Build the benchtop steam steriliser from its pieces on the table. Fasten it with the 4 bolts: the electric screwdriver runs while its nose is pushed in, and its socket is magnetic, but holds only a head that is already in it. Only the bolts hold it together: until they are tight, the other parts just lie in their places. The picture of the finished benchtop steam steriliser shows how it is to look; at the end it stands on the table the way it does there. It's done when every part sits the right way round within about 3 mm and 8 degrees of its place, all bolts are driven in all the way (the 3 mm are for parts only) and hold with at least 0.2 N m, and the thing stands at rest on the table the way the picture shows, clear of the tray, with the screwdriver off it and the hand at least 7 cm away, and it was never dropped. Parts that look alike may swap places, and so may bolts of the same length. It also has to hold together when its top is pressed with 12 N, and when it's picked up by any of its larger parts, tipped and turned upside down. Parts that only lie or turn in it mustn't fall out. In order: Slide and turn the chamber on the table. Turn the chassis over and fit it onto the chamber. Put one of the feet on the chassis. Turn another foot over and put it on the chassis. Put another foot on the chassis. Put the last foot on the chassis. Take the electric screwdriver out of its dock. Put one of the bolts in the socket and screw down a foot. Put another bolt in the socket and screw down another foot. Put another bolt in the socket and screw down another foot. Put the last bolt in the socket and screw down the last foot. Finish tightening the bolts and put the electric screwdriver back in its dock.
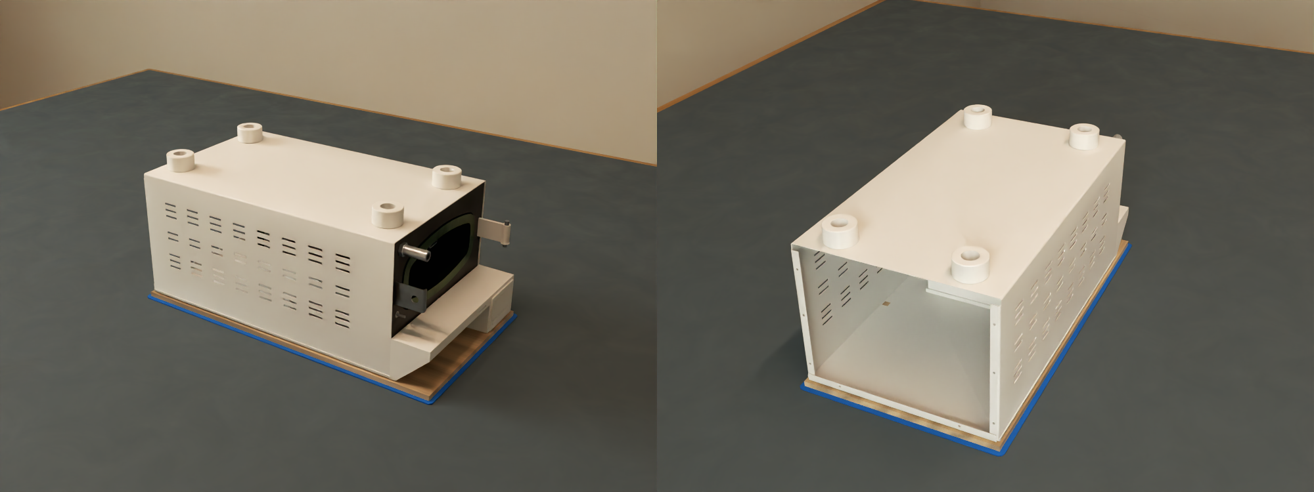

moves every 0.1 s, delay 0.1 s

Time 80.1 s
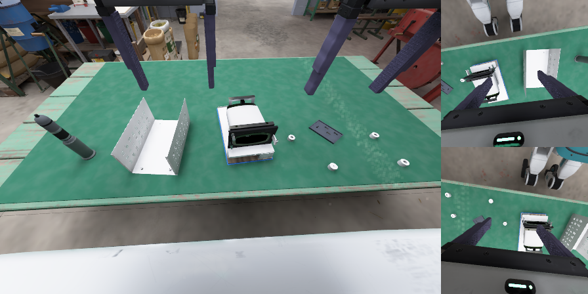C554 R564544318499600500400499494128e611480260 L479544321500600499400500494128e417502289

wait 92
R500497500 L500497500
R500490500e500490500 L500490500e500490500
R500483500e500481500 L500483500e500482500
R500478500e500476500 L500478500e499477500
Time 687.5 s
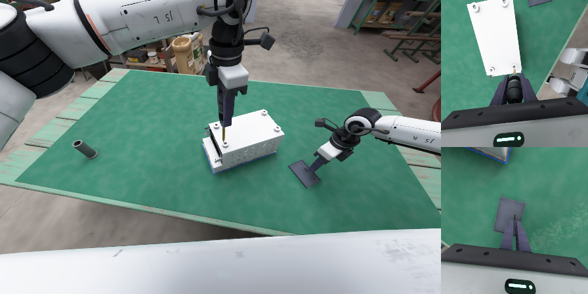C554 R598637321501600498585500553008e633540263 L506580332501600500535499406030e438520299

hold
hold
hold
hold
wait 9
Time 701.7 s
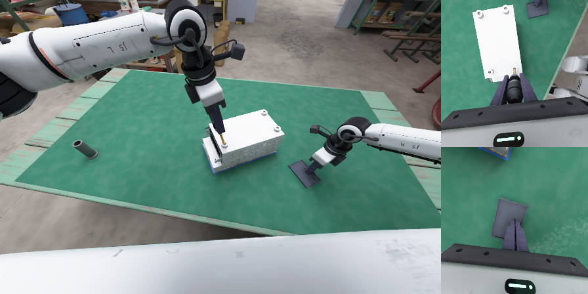C554 R597645322501600500584500555002e632542265 L502585331519598507535500406030e420527297

L504499502499500504500
L504499502499500504500
L504499502499500504500
L504499502499500504500
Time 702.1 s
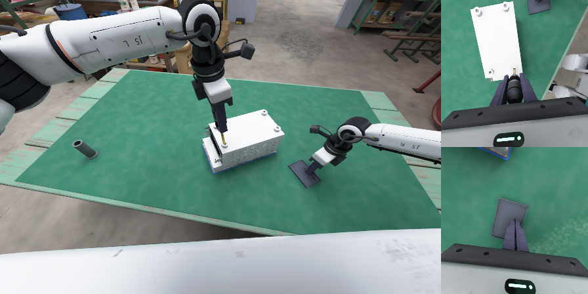C554 R597645322501600500584500555002e632542265 L504585332513599505535500406030e426525298

L504499501499500504500
L504499501498500504500
L505499501498500504500
L505499501499500503500
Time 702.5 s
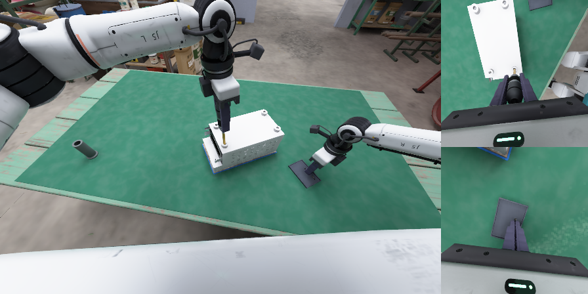C554 R597645322501600500584500555002e632542265 L506585332507600502535499406030e433524299

L504499501499500504500
L504500502499500504500
L504500502499500503500
L502500501
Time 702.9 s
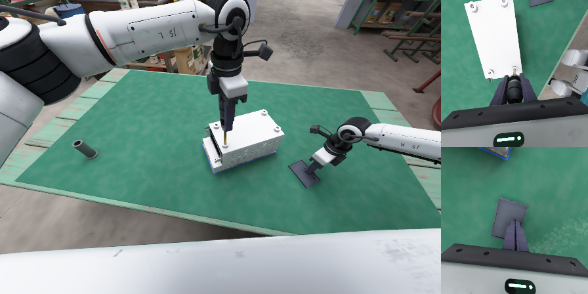C554 R597645322501600500584500555002e632542265 L507585333502600500535499406030e439523300

L501500500
hold
hold
hold
